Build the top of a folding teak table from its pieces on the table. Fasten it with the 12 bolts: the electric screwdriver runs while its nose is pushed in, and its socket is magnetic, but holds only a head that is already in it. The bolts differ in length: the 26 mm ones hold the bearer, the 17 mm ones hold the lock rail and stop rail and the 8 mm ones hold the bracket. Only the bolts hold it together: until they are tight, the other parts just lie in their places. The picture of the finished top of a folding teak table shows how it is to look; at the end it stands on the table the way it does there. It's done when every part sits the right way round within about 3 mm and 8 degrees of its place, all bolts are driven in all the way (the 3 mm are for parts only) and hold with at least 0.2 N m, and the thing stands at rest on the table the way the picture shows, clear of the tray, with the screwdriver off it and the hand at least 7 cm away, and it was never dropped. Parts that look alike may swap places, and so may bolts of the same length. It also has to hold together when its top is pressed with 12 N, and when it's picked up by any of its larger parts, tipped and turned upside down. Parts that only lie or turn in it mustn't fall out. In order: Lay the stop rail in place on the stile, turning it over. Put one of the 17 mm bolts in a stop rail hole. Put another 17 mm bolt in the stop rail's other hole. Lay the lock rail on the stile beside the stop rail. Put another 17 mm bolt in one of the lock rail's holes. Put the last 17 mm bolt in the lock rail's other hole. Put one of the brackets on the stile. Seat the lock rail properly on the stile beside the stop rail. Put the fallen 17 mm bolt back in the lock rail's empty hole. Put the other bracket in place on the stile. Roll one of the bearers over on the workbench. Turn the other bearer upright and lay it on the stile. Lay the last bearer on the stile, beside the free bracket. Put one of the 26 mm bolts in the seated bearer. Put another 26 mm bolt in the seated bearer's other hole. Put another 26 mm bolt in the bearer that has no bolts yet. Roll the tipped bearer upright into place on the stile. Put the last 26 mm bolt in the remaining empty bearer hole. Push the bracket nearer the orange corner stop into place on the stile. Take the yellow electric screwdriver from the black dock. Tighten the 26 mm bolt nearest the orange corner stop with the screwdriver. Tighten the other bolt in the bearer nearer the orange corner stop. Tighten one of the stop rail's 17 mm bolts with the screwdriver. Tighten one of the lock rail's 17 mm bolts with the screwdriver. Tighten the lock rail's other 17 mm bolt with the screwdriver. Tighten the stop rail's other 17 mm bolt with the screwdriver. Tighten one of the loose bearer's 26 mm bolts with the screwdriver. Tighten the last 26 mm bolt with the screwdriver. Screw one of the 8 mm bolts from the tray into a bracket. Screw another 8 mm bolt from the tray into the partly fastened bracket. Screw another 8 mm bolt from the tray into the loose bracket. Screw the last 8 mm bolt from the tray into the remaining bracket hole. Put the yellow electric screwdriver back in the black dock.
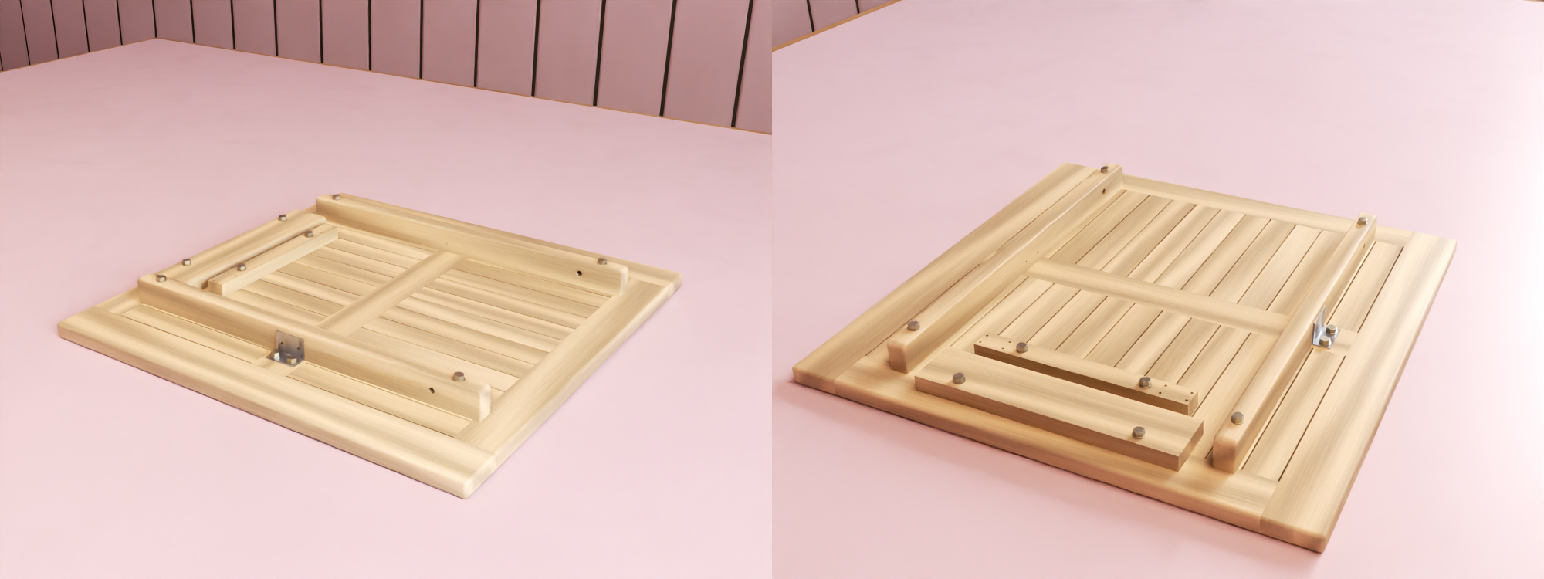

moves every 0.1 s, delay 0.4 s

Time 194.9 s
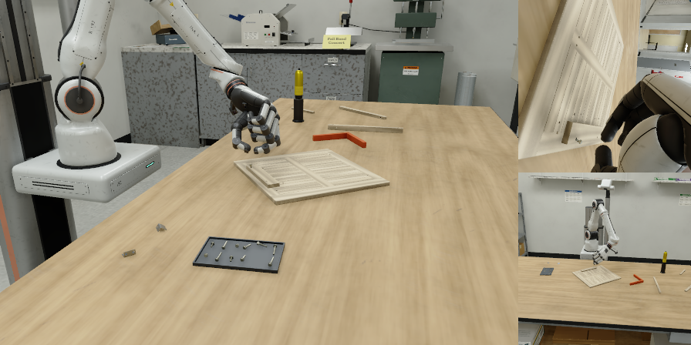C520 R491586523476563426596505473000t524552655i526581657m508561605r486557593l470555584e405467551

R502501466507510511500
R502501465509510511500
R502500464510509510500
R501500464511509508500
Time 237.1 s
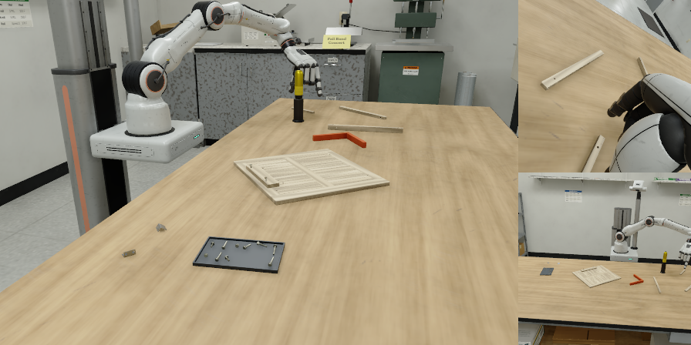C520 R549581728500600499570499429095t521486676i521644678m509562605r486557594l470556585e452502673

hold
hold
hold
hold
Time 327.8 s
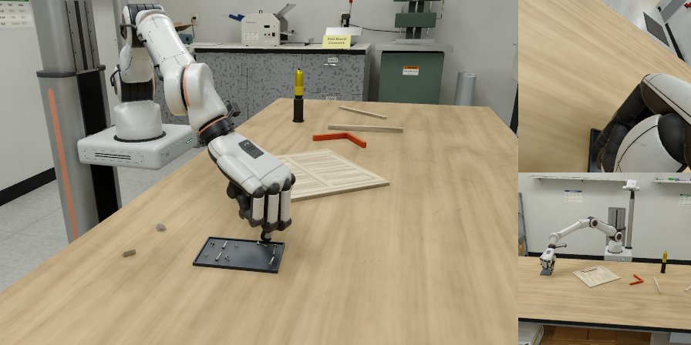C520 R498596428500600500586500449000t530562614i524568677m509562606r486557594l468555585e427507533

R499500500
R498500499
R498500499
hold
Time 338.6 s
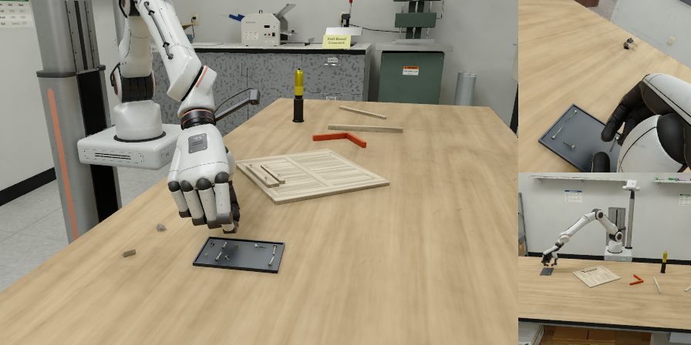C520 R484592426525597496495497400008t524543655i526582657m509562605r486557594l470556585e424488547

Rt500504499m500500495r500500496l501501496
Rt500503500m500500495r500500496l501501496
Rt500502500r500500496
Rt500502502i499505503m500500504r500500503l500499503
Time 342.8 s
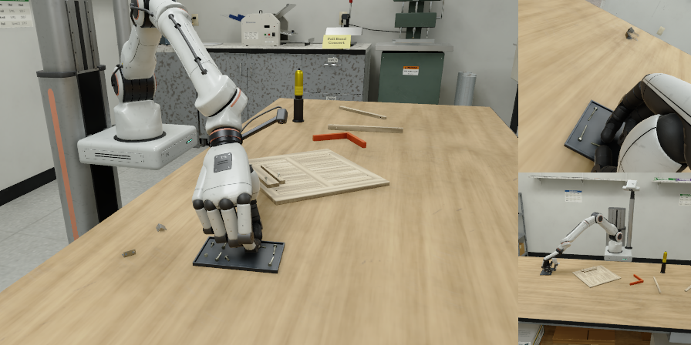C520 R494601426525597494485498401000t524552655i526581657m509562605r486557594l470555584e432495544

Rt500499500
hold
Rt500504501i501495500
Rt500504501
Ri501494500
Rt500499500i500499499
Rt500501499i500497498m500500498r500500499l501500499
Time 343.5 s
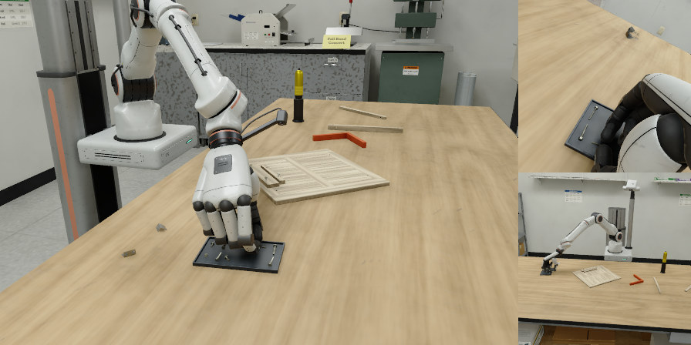C520 R494602425525597494485498401000t525553654i526581657m509562605r486557594l470555584e432496543

Rm500500496r500500496l501501497
Rm500499495l501501496
Rm500500495r500500496
Rm500500496r500501497l500501497
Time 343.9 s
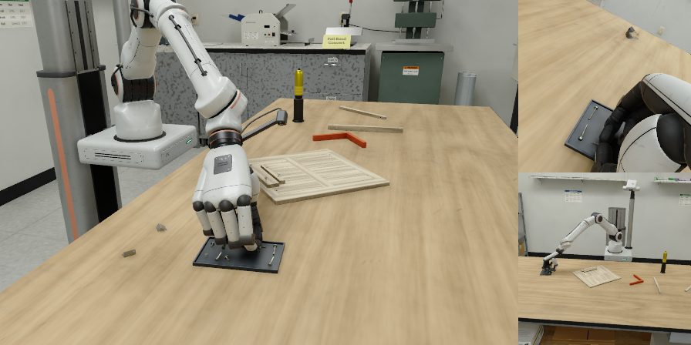C520 R494602425525597494485498401000t525556655i527577658m509562606r486557594l470555584e432496543

Rm500501497r500501497
hold
Rm500500499r500501498
hold
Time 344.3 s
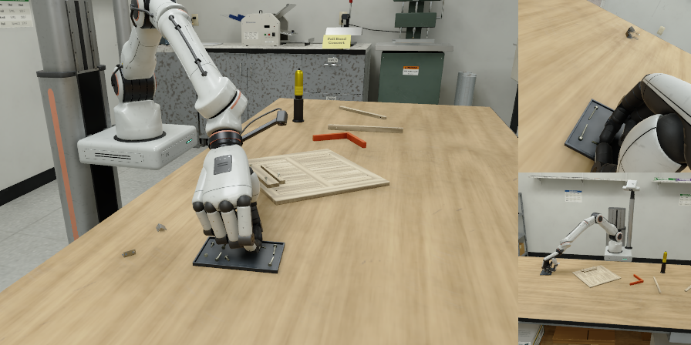C520 R494602425525597494485498401000t525556654i526577657m509561601r486557590l470556580e432496543

Rm500500499
R500498502
R500493502
R500487501
R499483500t500502499
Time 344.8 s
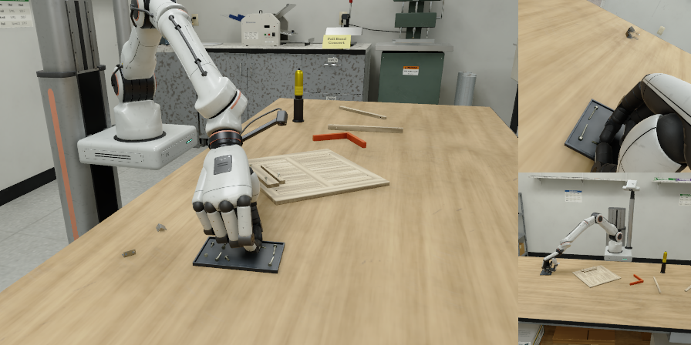C520 R494602425525597494485498401000t525556654i526577657m509562597r486558586l470557578e432496543

R499483501
R499488501
R500494501
hold
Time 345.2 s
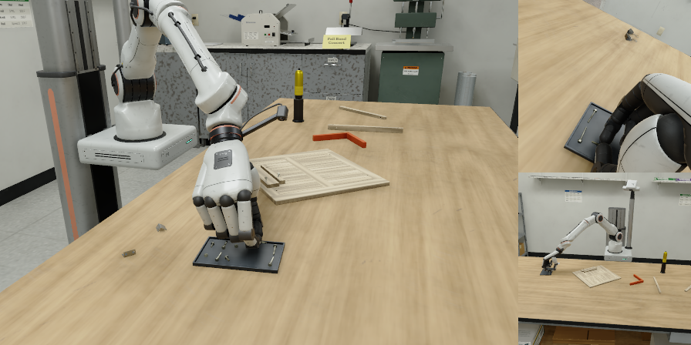C520 R494599425525597494485498401000t525555655i526577657m509562597r486558586l470557578e432495544

hold
R499498501
hold
hold
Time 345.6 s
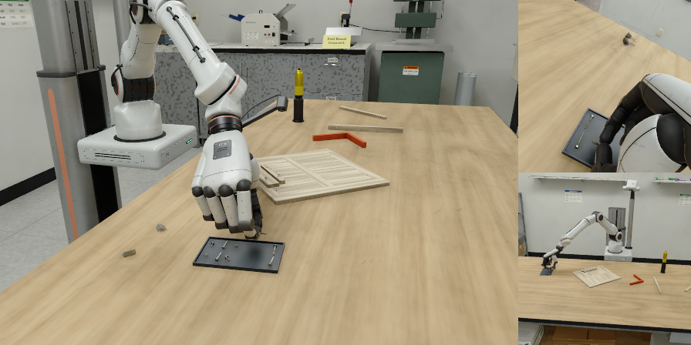C520 R494595425525597494485498401000t525555655i526577657m509562597r486558586l470557578e431493545

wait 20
R500498504501502500500
R500498508502504501500
R501496514504506502500
R502496519505509502500
R503496524507512503500
R502496528509514504500
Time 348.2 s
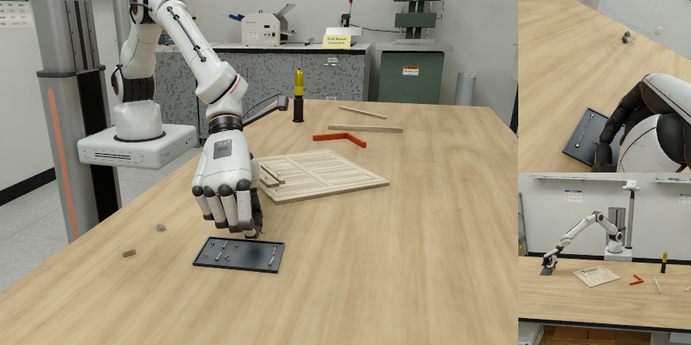C520 R494595426525597494483499402000t525555655i526577657m509562597r486558586l470557578e431493545

R503495529509515504500
R503496529509515504500
R503496529510514504500
R503497529510515504500
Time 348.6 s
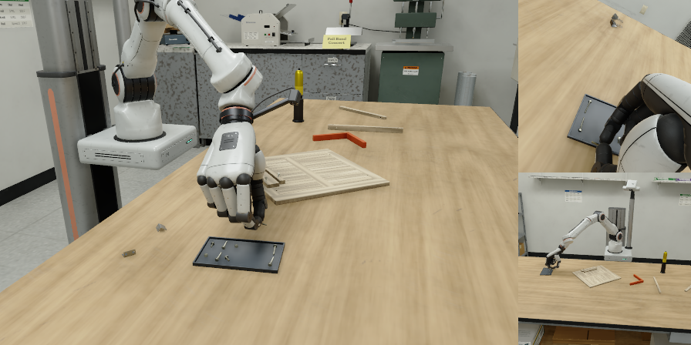C520 R495594435521598499467506406000t525555655i526577657m509562597r486558586l470557578e434492548

R503496529510515504500
R502496529510515504500
R502496529510514504500
R502496529510514504500
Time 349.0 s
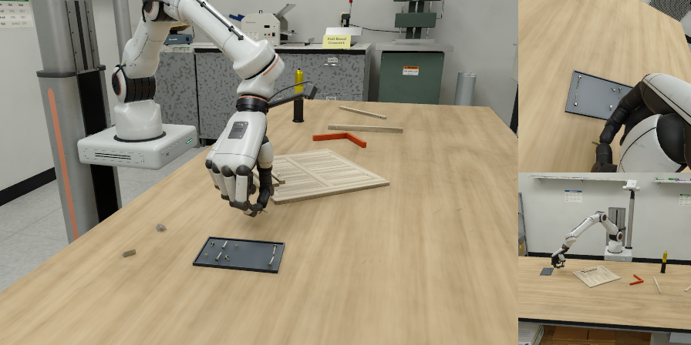C520 R496592446518598506449515415000t525555655i526577657m509562597r486558586l470557578e438492551

R503497529510514504500
R503497528510515504500
R502497528510515503500
R501498529510514503500
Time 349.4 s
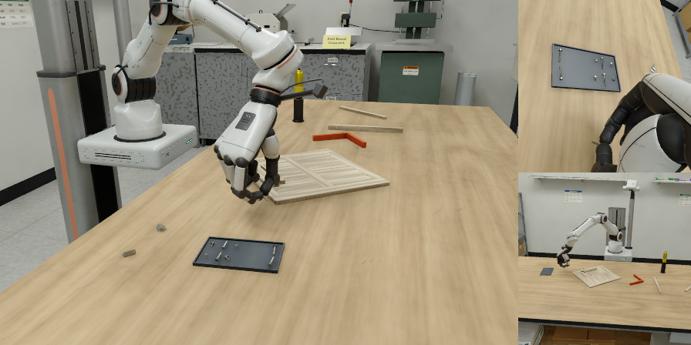C520 R497591460516597516428523434000t525555655i526577657m509562597r486558586l470557578e442494552

R501498529510514503500
R502498529511515504500
R502497529511515504500
R501497529510515503500
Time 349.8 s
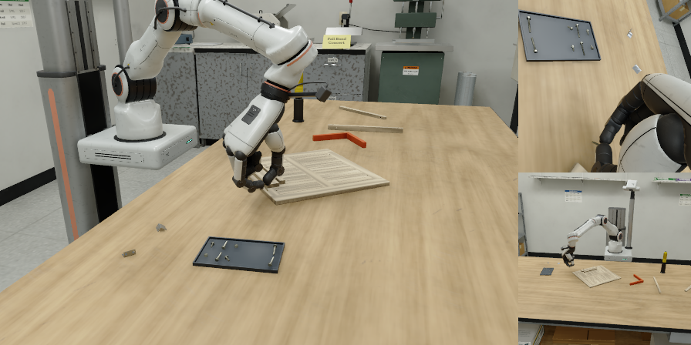C520 R498590471516596524416526453000t525555655i526577657m509562597r486558586l470557578e445498551

R501497529510515503500
R501497529510515503500
R501497529510514503500
R501497530511514503500
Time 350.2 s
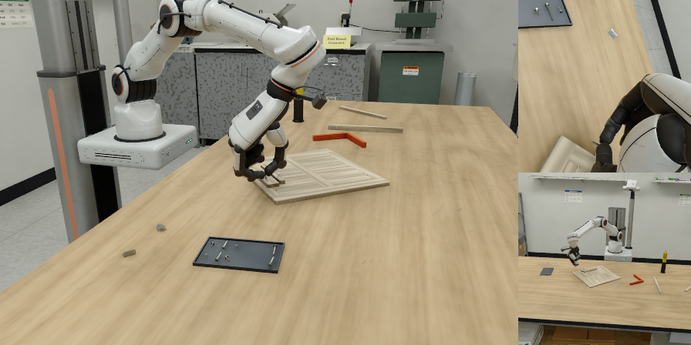C520 R500588485518592534406526480000t525555655i526577657m509562597r486558586l470557578e448501550

R501497531511515503500
R500498531510515503500
R500497530510515503500
R500497529510515503500
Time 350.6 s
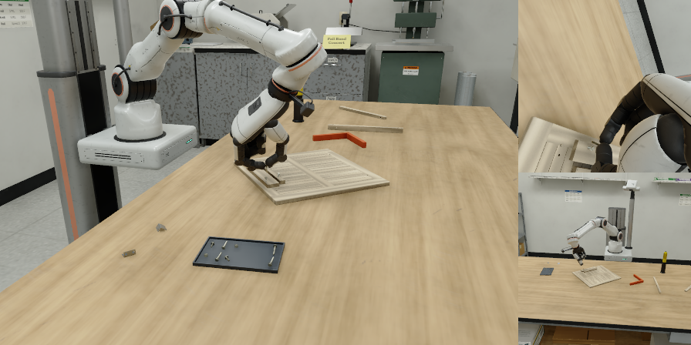C520 R501587498523588541403523506000t525555655i526577657m509562597r486558586l470557578e448502549

R500497529510515503500
R501497529510514503500
R500497527509513503500
R499498523508511503500
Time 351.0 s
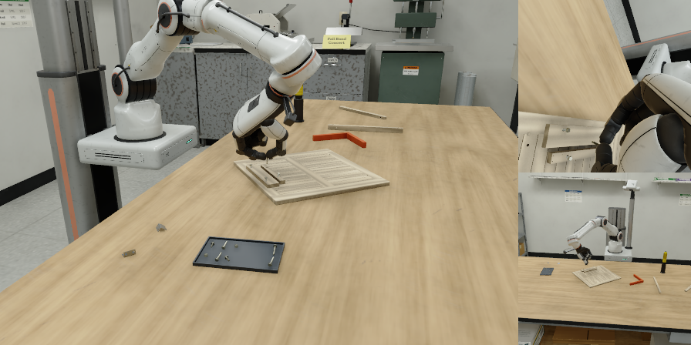C520 R502586511530584546406516531000t525555655i526577657m509562597r486558586l470557578e447501550

R499498517506508502500
R500498512504505501500
R500499507503503500500
hold
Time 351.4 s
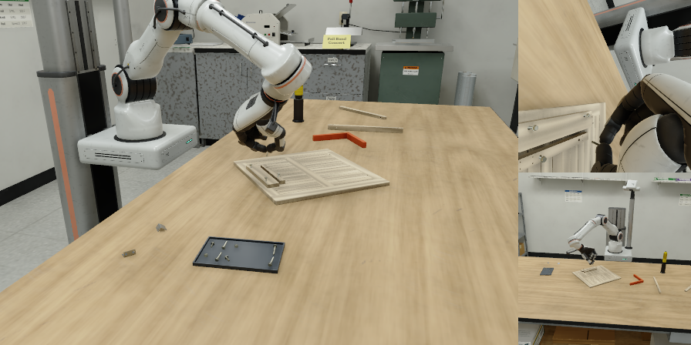C520 R503584523536579549414507551000t525555655i526576657m509562597r486558586l470557578e445497551

hold
hold
hold
hold
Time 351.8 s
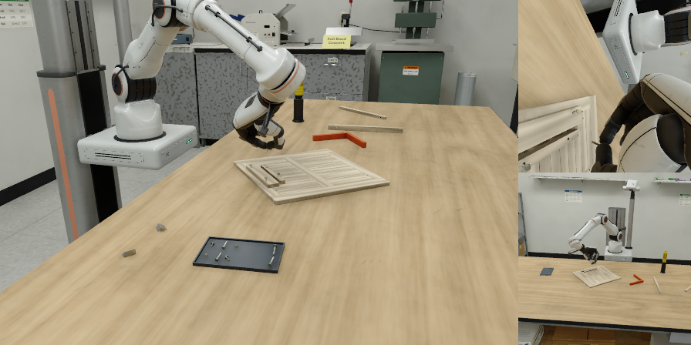C520 R503584527538577551418503558000t525555655i526576657m509562597r486558586l470557578e444495552

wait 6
R499502500
R499509499
R499516498
R499518498
R500515499
R499507500
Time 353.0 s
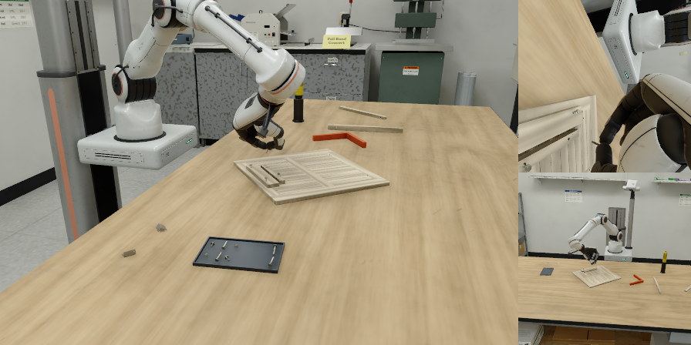C520 R503584527538577551418503557000t525555655i526576657m509562597r486558586l470557578e444496551

R499501500
hold
hold
hold
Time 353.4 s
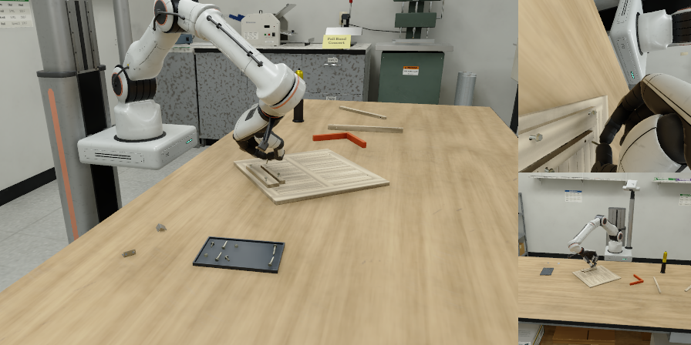C520 R503591526538577551418502557000t525555655i526576657m509562597r486558586l470557578e445499549

hold
hold
hold
hold
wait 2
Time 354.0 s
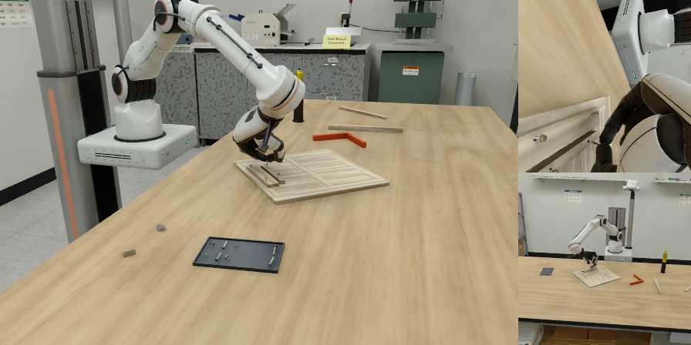C520 R503592526538577551418503557000t525555655i526576657m509562597r486558586l470557578e445499549

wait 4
R499500500
R499502500
R500503501
R500502502
R499501502
R499500502
hold
R499500502
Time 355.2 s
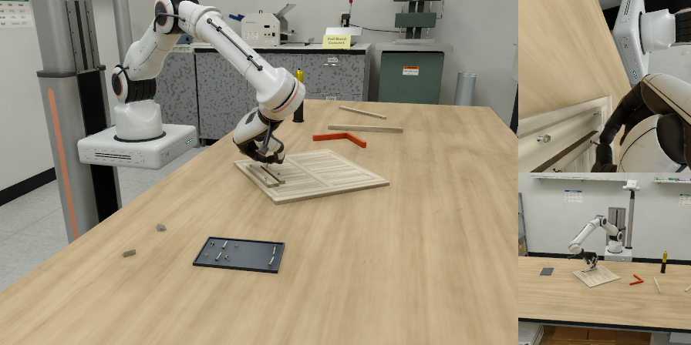C520 R503593526538577551418503557000t525555655i526576657m509562597r486558586l470557578e445500549

R499500502
R500500502
hold
R499500501
